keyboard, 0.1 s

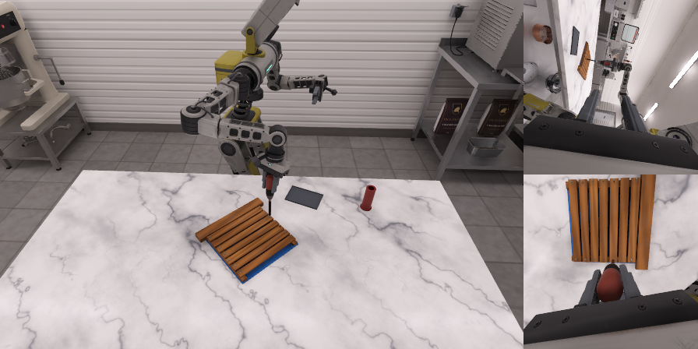R 19 793 848, -13 98 -16, -79 0 62, 32. L 259 749 1458, -32 -1 -95, 0 -100 1, 40. Base. Camera 987, -1 65 76, 100 1 0

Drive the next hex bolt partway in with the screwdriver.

R> f3 x32
